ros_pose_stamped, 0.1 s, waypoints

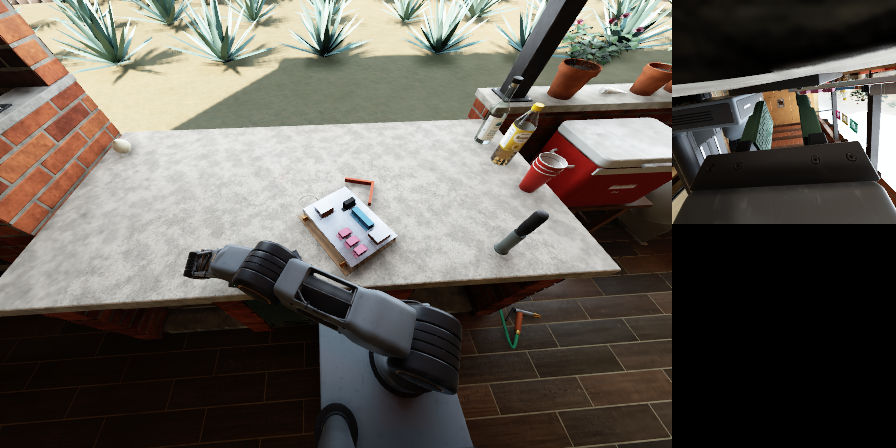R 324 364 39, 2 -89 -46, 100 2 0, 34. Base. Head -4 54. Camera 13 162 716, 59 -4 -81, -7 -100 0
pose: {position: {x: 0.3236, y: 0.3643, z: 0.0388}, orientation: {x: 0.597, y: 0.613, z: -0.363, w: 0.369}}
gripper: {position: 0.0341}
base: {forward: 0.0000, left: 0.0000, turn_left: 0.000}
head: {pan: -0.069, tilt: 0.943}

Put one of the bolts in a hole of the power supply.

pose: {position: {x: 0.3237, y: 0.3634, z: 0.0378}, orientation: {x: 0.599, y: 0.611, z: -0.364, w: 0.368}}
gripper: {position: 0.0121}
base: {forward: 0.0001, left: 0.0000, turn_left: 0.000}
head: {pan: -0.071, tilt: 0.943}
